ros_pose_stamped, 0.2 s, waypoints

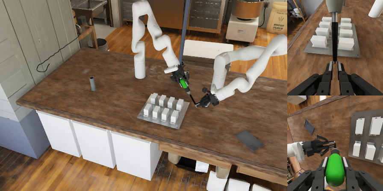R 416 129 270, -3 49 -87, -3 -87 -49, 34. L 407 245 114, 7 -75 -66, -100 -9 0, 11. Camera 1689 368 1190, -72 -30 -62, -36 93 -3
right_pose: {position: {x: 0.4164, y: 0.1286, z: 0.2705}, orientation: {x: -0.967, y: 0.012, z: 0.019, w: 0.252}}
right_gripper: {position: 0.0343}
left_pose: {position: {x: 0.4068, y: 0.2447, z: 0.1143}, orientation: {x: 0.671, y: -0.615, z: 0.305, w: 0.279}}
left_gripper: {position: 0.0114}

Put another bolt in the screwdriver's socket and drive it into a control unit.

right_pose: {position: {x: 0.4165, y: 0.1286, z: 0.2719}, orientation: {x: -0.967, y: 0.012, z: 0.019, w: 0.253}}
right_gripper: {position: 0.0245}
left_pose: {position: {x: 0.4069, y: 0.2448, z: 0.1143}, orientation: {x: 0.672, y: -0.615, z: 0.305, w: 0.279}}
left_gripper: {position: 0.0110}
